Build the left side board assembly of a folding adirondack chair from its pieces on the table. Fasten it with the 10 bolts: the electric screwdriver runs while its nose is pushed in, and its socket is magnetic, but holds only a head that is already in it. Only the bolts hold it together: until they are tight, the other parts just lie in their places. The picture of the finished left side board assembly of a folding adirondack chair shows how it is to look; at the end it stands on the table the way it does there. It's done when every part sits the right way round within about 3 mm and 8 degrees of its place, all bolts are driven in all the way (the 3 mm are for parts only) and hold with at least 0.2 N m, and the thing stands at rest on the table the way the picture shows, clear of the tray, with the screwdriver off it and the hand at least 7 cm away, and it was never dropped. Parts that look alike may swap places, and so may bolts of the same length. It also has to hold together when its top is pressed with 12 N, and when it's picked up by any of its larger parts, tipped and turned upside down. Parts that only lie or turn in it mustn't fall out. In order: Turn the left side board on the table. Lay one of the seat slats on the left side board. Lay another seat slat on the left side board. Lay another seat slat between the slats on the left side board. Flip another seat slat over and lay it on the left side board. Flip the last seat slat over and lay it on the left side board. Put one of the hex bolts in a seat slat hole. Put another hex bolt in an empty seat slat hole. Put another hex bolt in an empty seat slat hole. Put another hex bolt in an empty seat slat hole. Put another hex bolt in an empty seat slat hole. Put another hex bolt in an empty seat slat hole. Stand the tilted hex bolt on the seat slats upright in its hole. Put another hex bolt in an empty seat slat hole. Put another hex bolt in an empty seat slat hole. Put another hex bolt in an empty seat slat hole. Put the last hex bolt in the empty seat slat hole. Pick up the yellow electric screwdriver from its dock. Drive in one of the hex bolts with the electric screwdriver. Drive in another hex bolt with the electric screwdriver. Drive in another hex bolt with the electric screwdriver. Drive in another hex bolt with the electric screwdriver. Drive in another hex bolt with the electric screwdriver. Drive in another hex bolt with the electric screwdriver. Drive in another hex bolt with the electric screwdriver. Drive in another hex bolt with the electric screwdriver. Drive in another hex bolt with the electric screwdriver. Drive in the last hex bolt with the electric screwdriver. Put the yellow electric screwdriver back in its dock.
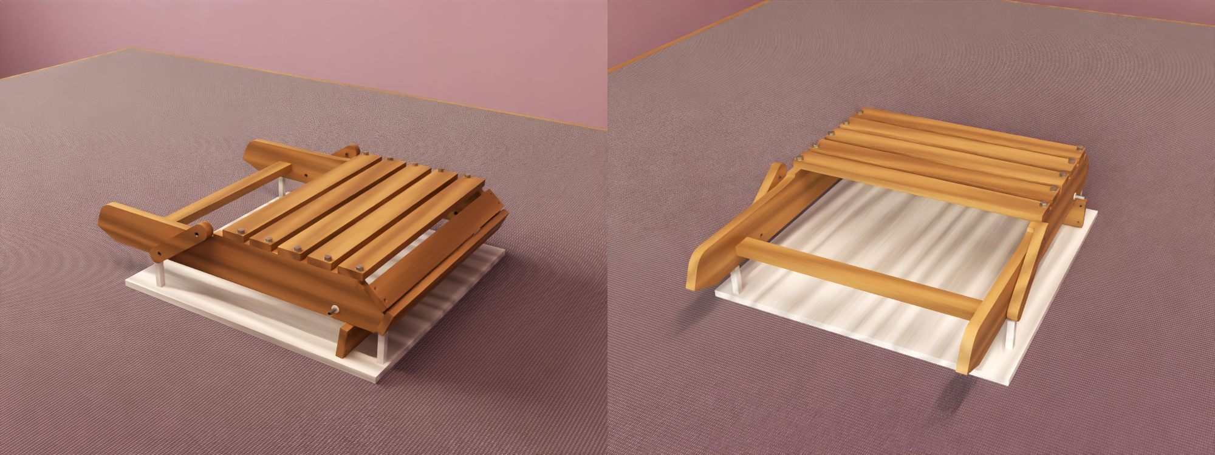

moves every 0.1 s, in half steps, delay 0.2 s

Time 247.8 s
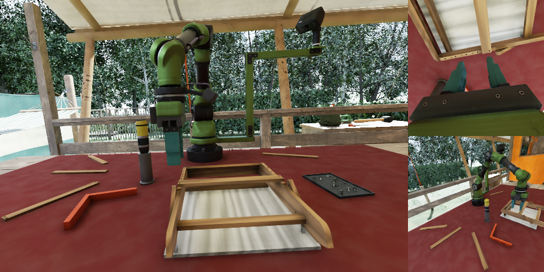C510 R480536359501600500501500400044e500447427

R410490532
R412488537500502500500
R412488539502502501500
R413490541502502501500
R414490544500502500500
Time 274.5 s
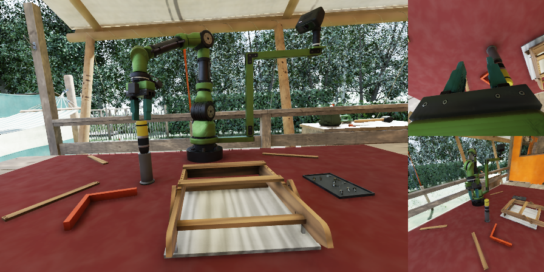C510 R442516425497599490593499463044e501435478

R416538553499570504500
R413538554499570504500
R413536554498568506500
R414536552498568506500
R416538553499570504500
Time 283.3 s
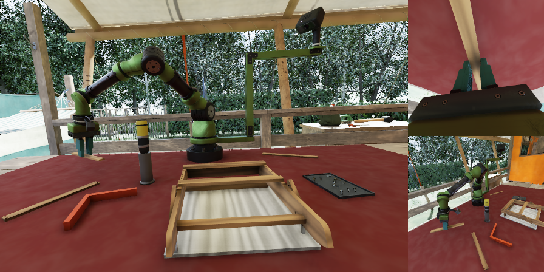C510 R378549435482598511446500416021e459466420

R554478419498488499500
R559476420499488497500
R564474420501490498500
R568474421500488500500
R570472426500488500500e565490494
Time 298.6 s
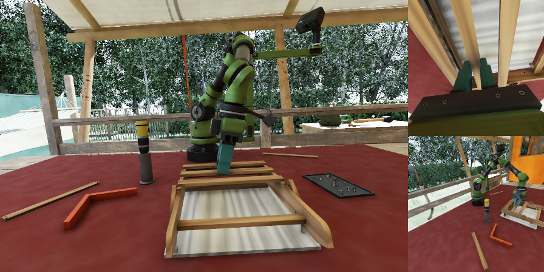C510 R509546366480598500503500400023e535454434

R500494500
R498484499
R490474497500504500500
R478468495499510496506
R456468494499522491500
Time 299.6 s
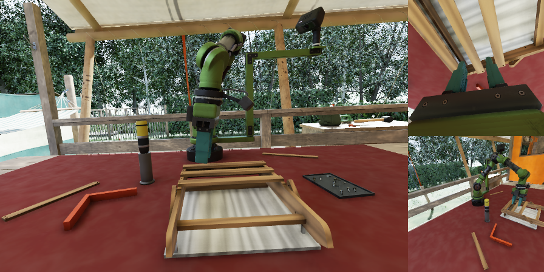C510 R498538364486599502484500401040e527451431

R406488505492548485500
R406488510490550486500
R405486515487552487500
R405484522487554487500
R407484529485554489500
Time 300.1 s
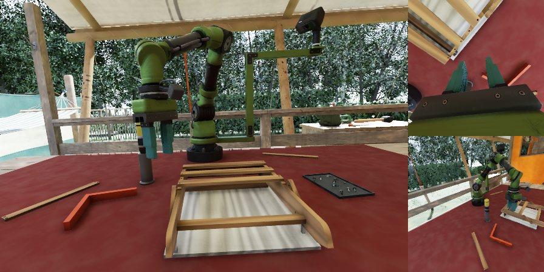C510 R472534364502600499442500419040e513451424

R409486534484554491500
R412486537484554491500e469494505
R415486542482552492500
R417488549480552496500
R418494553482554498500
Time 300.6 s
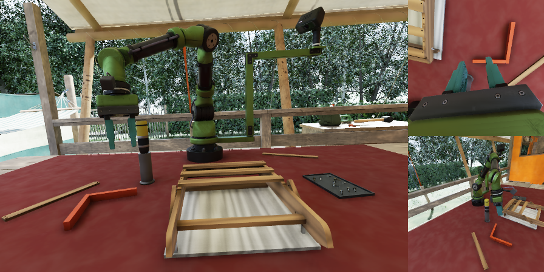C510 R445530373508598480407500462040e502449424

R423506555484552499500
R429520557485546501500
R438536556487542502500
R447552552487538502500e474514483
R454566550488534505500
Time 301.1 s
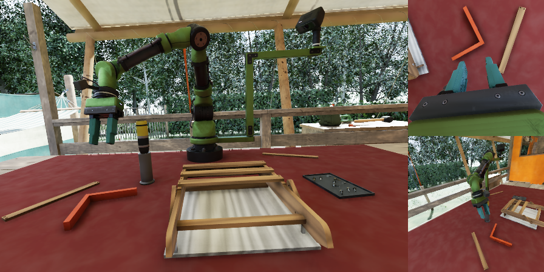C510 R425529385498593463400500506040e495447426

R457574547490530505500
R464568541492524504500
R472558535495520503500
R482540524495514503500
R489524513497510501500
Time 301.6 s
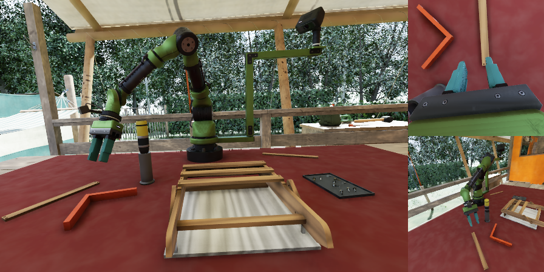C510 R411547400481588456408500539040e485452421

R496510507
hold
hold
hold
hold
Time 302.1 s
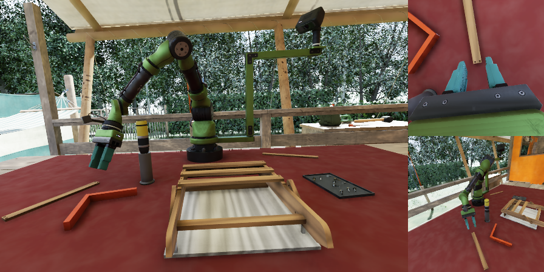C510 R408553404477587456412500547040e481455419

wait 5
R499502497497500501500
R497506495492500504500
R497512491487500506500
R494520486482500509500
R493526483477500512500
R492530487477500513500
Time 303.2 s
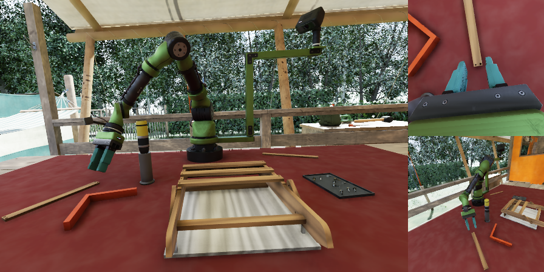C510 R407555402474583450411501547040e480456419

R490528491482500511500
R494522494489500507500
R497516497495500503500
R501510498
R500506500
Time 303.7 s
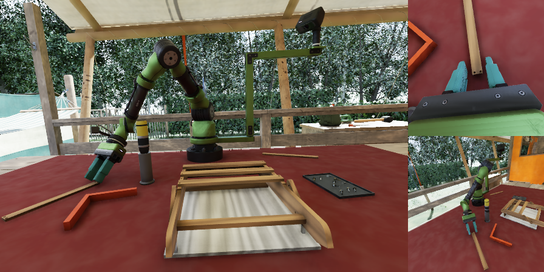C510 R405562399467571438412500547040e472463415

hold
hold
R500500500500500500497
R500500500500500500509
hold
R500500500500500500497
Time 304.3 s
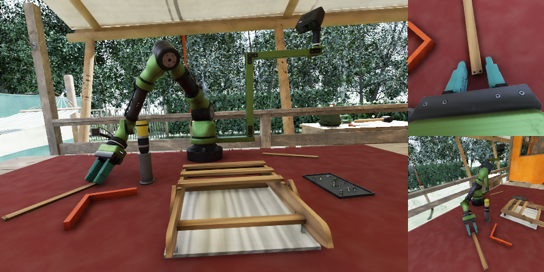C510 R405563399467571437412500547040e471464414

hold
hold
hold
R500498500500500500497
hold
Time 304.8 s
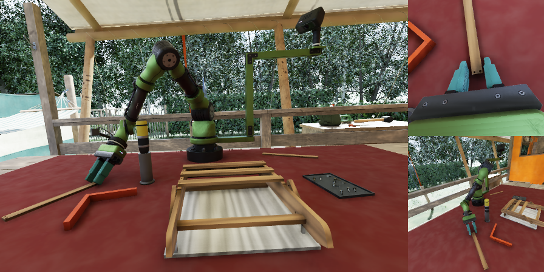C510 R405563399467571437412500547033e471464414

R500500500500500500497
hold
R500500500500500500497
hold
R500500500500500500497
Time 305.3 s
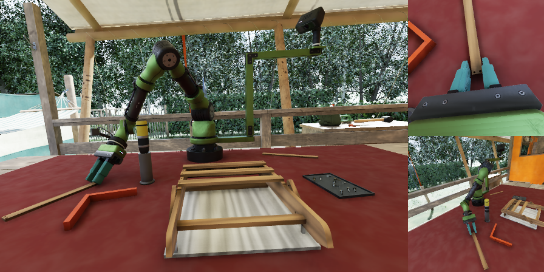C510 R405563399467571437412500547024e471464414

hold
R500500500500500500497
hold
hold
R500500500500500500509
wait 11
R500496500
R500484500503500499500
R501464503505498497500
R502440507510496495500
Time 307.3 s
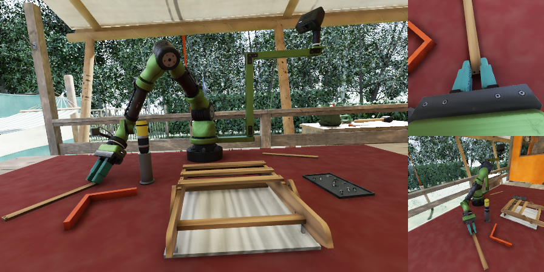C510 R405563399467571437412500547022e471464415

R503420511515494492500e544442546
R503408516518494491500
R505404518520492490500
R504404520525492489500e545462542
R506410527529490488500
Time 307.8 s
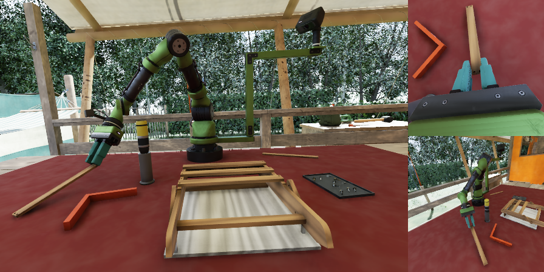C510 R406546402474579444410500543022e480451425

R508418534532488487500
R510430541538488485500
R514442549545486485500
R514452553547486484500
R516462556547486484500
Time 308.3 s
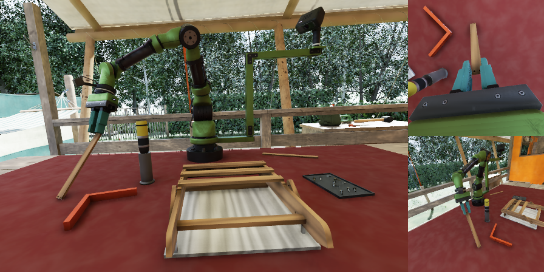C510 R408522410488594467406500534022e489444432

R515472557549484486500
R515480557548482488500
R516488560550484489500
R517496564549484491500
R516500566551484493500
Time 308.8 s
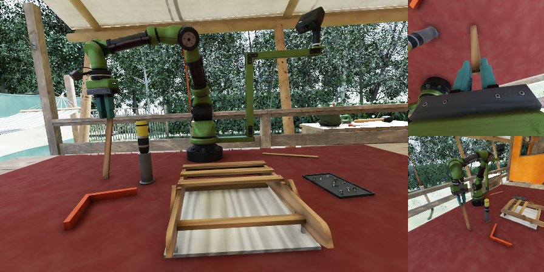C510 R412512425501600510402499520022e488446429

R518502567550484495500
R519502565550484495500
R516504562547484496500e525530462
R512506546540486498500
R511506518530490499500
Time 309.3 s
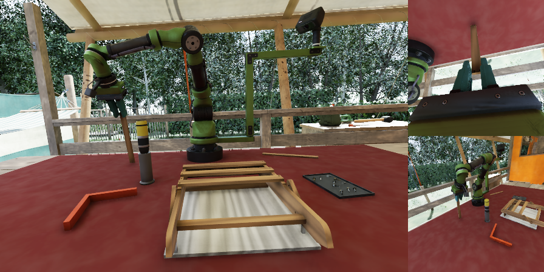C510 R417512444502584554400499505022e492451422

R509508484517494499500
R507514454502496501500
R503518432492498499500
R503522419485500499500
R505530413479502500500
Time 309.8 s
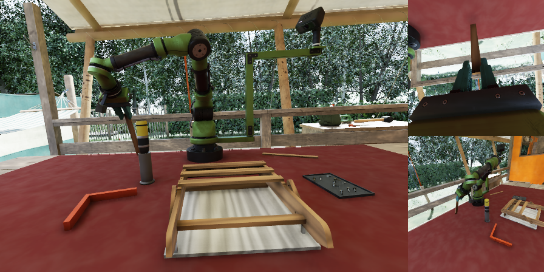C510 R419514445497570571400500496022e496457414

R506538411475500498500
R505548413469500498500
R502558415465500499500
R504566417463500498500
R502574423463500498500
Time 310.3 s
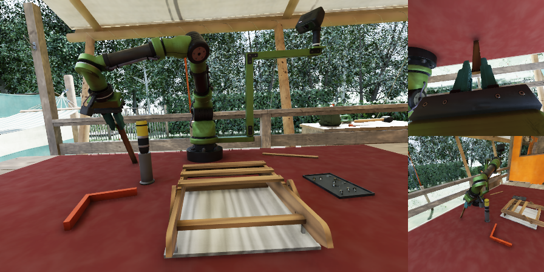C510 R420523422498583556400500496022e494460411

R501582433463500498500
R501588444463500498500
R502588454462500500500
R501584465462500500500
R500574475466500500500
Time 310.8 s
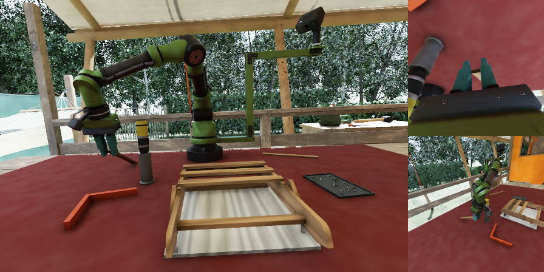C510 R421542403500596529400501496022e491463409

R501560485477500499500
R500544494485500499500
R499532497
R500522500
R501512498
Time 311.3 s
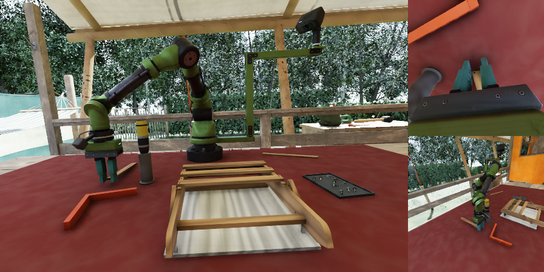C510 R421561396501600502400501496022e486464409

R500506500
hold
hold
hold
hold
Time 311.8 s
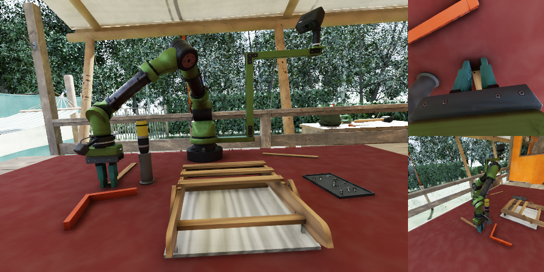C510 R421566395500600500400500496022e485466408

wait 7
R500500500500500500514
hold
hold
hold
hold
hold
R499500502
R499498510
R499496523
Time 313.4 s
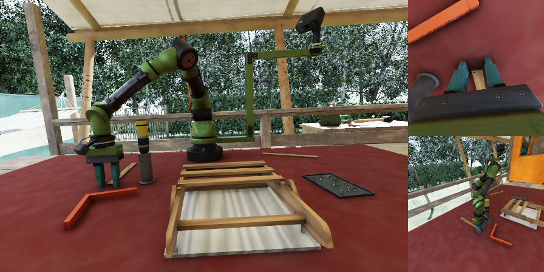C510 R421566395500600500400500496036e485466408

R500496540
R498496558
R496496572
R495496580
R496498578
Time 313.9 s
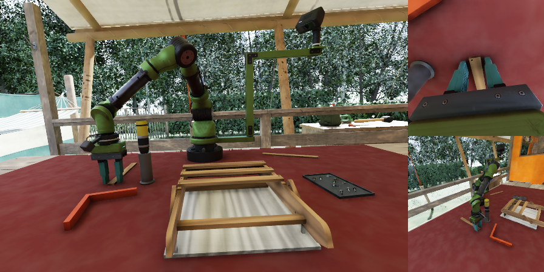C510 R421565402500600500400500496036e484462411

R497502568500500500500
R497504554
R498504537
R500504521
R499502508
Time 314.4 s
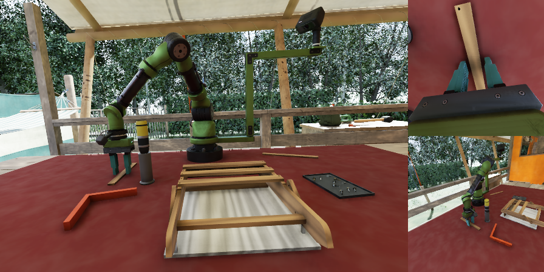C510 R420565422500600500400500496036e479457418

hold
R499500502500500500464
R500500500
hold
hold
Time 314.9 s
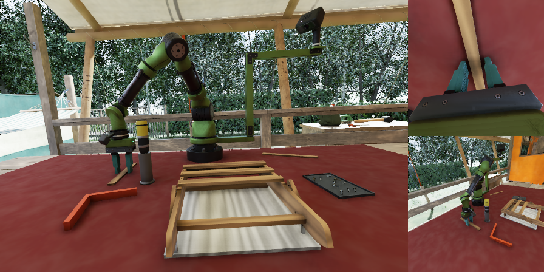C510 R420565426500600500400500496036e478457418

hold
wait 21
R500498500
R500490500
R500478494500498500500
R502462482500496500500
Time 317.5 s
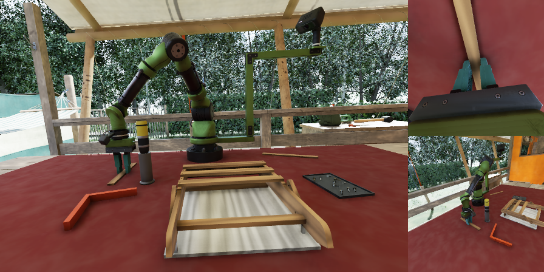C510 R420565426500600500400500496021e478457418

R502448467500492500500
R503436451500488500500
R506428437500484500500
R508426429500482500500
R510428425501480498500
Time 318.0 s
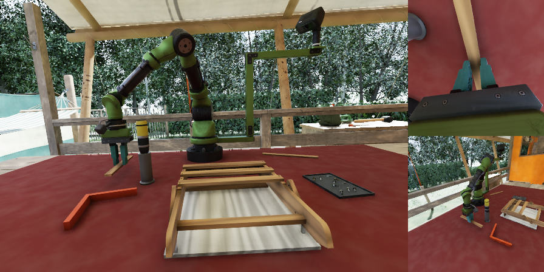C510 R420554419500600500400500490021e484452421

R513436420501478498500
R519448416500474500500
R525464409500470500500e518510485
R533480405500468500500
R539494405498468499500
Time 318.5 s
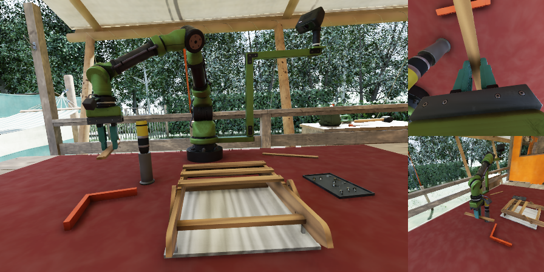C510 R424535398500600500405500470021e491450423

R545502407498466499500
R553506414500464500500
R561506421500462500500
R570508428498462499500
R577508437498462499500
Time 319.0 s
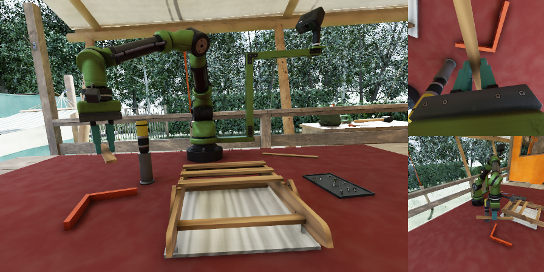C510 R435533373500600501419500442021e495455417

R585508446500460500500
R589506458500462500500
R595506468500462500500
R599506480498464499500
R600506488500466500500
